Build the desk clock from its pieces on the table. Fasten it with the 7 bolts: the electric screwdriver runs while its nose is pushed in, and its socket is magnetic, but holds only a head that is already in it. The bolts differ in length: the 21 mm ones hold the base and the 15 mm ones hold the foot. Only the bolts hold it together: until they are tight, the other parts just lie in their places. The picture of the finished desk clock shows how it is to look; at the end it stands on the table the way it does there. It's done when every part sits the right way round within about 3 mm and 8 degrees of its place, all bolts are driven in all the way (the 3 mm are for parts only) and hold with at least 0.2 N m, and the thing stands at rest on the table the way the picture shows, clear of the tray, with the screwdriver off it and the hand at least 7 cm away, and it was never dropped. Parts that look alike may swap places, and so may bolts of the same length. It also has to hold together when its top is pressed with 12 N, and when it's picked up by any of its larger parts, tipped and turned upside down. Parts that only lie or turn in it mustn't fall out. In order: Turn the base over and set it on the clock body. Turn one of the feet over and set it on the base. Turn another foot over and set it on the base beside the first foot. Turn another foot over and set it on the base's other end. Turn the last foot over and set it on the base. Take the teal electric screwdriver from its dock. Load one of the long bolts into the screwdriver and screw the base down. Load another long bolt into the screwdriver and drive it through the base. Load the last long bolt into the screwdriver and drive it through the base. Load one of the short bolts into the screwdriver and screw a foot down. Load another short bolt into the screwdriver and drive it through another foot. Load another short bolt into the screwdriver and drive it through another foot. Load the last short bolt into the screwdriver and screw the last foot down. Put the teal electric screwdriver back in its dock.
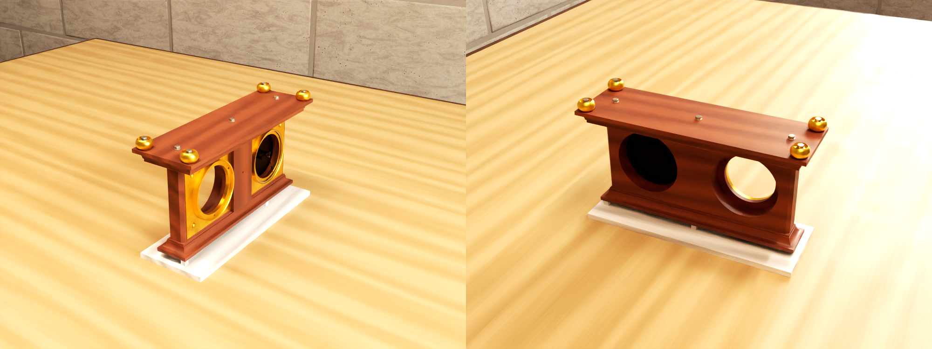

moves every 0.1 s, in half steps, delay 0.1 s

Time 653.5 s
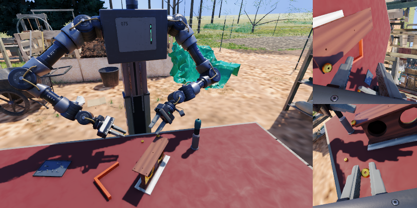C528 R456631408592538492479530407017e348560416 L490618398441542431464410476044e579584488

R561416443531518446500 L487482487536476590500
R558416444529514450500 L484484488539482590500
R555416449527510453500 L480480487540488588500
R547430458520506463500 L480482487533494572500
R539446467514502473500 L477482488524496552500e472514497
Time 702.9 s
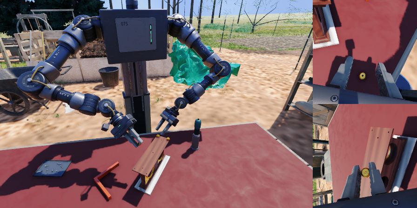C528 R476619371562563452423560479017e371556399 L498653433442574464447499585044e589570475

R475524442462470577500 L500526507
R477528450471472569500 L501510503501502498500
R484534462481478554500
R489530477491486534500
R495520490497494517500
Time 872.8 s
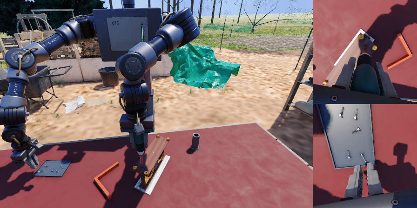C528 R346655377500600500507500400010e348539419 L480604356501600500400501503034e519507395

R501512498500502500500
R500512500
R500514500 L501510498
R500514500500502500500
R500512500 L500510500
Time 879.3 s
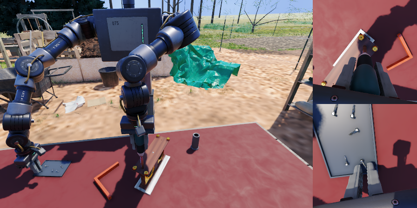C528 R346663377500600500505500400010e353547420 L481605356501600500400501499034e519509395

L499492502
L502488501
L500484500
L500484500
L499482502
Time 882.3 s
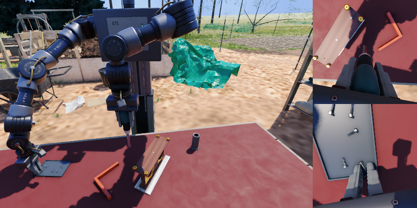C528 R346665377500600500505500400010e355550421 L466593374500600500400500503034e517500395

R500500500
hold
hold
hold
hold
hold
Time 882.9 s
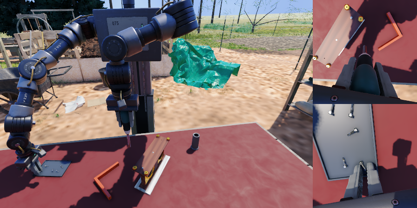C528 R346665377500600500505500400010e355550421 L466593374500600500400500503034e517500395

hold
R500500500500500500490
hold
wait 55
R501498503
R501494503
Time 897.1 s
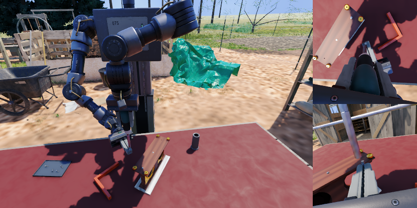C528 R466630373553510416415500447002e380588447 L466593374500600500400500503034e517500395

L498510492
L498512492
L499512494
L499508497
hold
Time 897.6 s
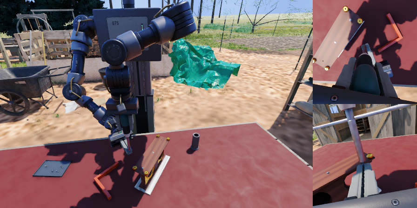C528 R465630373553511416415500447002e380588447 L465596372500600501400500503034e516503395

L500500500500498500500
L500500500498482499500
L500500500498464499500
L500500500497452501500
L502500501499452502500e506504499
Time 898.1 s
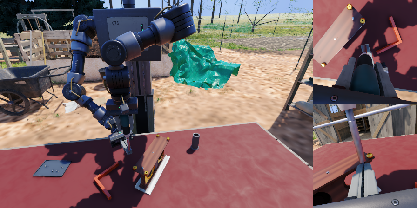C528 R465630373553511416415500447002e380588447 L465596372501600501401501483034e516504395

Re499498494 L502500501499474502500e500490500
L499500502500500500500
L498502503498496499500
L497496501497472501500
L500500500499454502500
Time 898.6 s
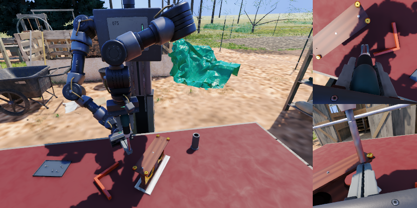C528 R465630373553511416415500447002e380587447 L465596373501600500406501467034e516503395

R502498501 L502500501501452503500
L502498501502474501500
L500496500500500500500
L499498502500494500500
L499498502499472502500e502492501
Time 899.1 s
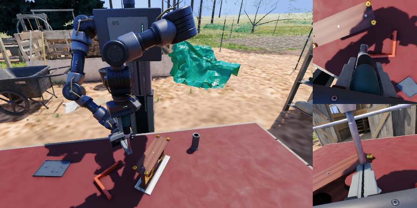C528 R466629373553510416415500447001e380587447 L466597373501600500414501449034e517505395

Re498500499 L502498501499454502500e500488500
L502498501502452501500
L502500501500474500500
L498494499500500500500
L498498499499496502500
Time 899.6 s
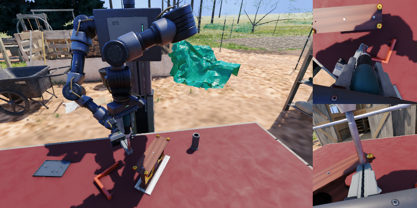C528 R466629373553510416415500447002e380587446 L466597373500600500430500429034e517504395

L499498502500472500500
L501498503500454500500e500504500
Re498500499 L501500503500452500500e497492501
L500500500499474502500
L499502502499502502500
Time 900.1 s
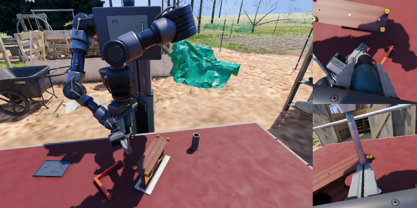C528 R466630373553511416415500447001e381587447 L466597373500600500452500412034e517504395

L498496499499510502500
L500500500500502500500
L502500501500496500500
hold
hold
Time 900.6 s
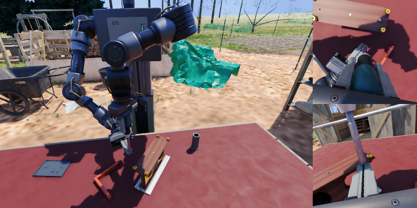C528 R466630373553511416415500447001e380587446 L466597373500600501450500413034e517503395

hold
hold
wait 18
R499500502500500500515
hold
hold
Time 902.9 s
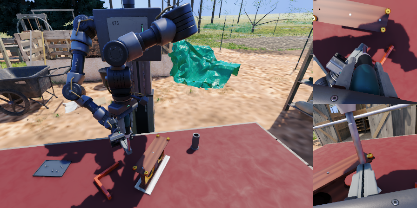C528 R465629373553511416415500447015e380587446 L466597373500600500450500413034e517504395

hold
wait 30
R499500502 L499494502
R497500505 L499488502
R495500511 L500480500
R492498516 L500474500
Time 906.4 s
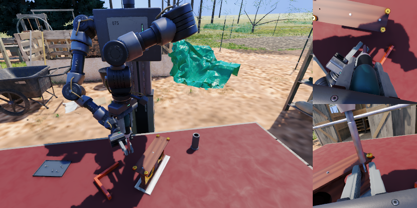C528 R465630374553511416415500447016e380587447 L466596373500600500450500413034e517503395

R490498520 L500470500
R486500522 L500468500
R475504522505500503500 L502466501
R457508520510500506500 L507466504e508470502
R428510517520500510500 L525470517e528460503
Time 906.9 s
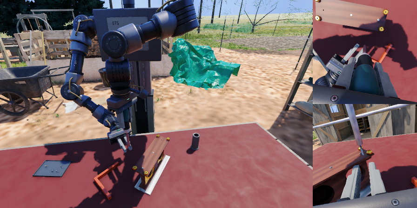C528 R461630378553513416415500447016e373587449 L466589373500600500450500413034e518497396

R402514515528500512500 L548480537e552460504
R383520508536502518500 L570492555
R383524503542502519500 L585504564
R385526500547502522500 L590516567
R384526497551502524500 L590524567e590508511
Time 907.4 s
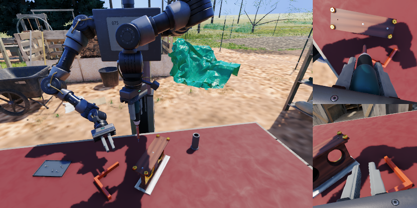C528 R439634381549538421415503448016e352577447 L478586382500600500450500413034e532492396

R383524496553502525500 L585530564
R379524498554504526500 L578532557
R375524501555506529500e459408456 L562536545
R375524501557506530500 L538538530
R373522500555506529500 L517530515
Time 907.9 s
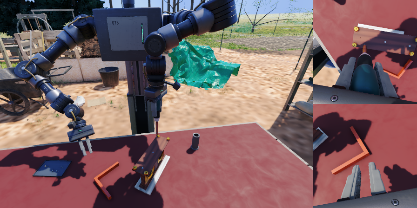C528 R408640381533579448412506454016e333551438 L498595397500600500450500413034e553498399

R369522499555508529500 L504518505
R372522501550508529500
R374524502546508528500
R380526501541506525500
R389532497537506520500
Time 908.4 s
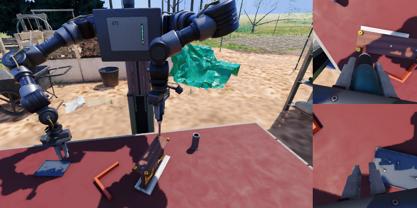C528 R377646381510598483408503461016e336542429 L499598398500600500450500413034e553500399

R413536496527504517500
R446542500519504512500 L500498500
R477534500
R493520500
R500506500
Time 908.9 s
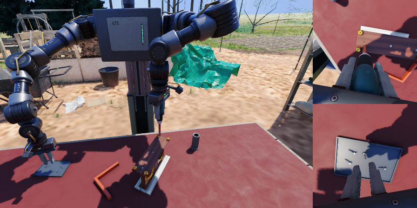C528 R361654381500600500407500464016e345545424 L500598398500600500450500413034e553500399

hold
hold
hold
hold
R500500500
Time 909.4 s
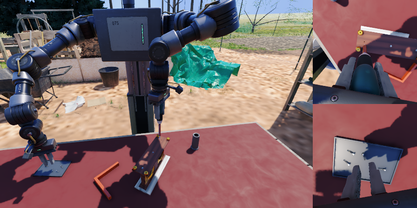C528 R362655380500600500407500464016e345546424 L500598398500600500450500413034e553500399

hold
hold
hold
hold
hold
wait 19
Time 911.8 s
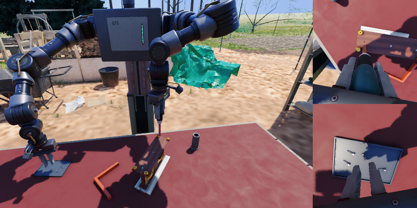C528 R362655381500600500407500464016e345546424 L500598398500600500450500413034e553500399

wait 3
L502498501
L506500499
L510502499
L513502498
L510502499
L507502500
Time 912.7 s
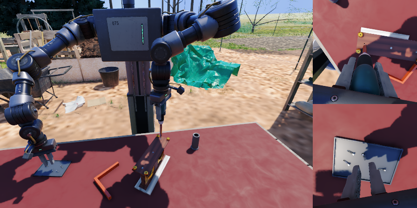C528 R362655381500600500407500464016e345546424 L502599398500600500450500413034e555501400

L502502501
L501502503
L499502502
L502504501
L503504499
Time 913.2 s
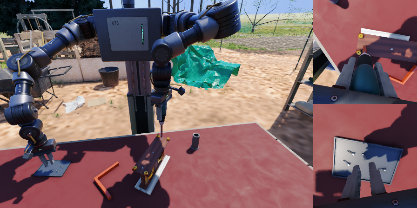C528 R362655381500600500407500464016e345546424 L502600398500600500450500413034e555502400

L502506501
L502508501
L502510501
L502508501
L500508500
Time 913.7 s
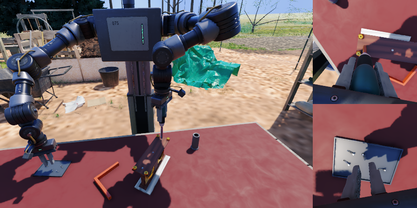C528 R362655381500600500407500464016e345546424 L502602398499600500450500413034e555504400

L500508500
L500508500
L500506500
L502498501
hold
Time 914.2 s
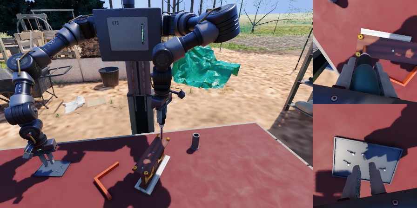C528 R362655381500600500407500464016e345546424 L502603398500600500450500413034e555505400

hold
hold
hold
hold
hold
hold
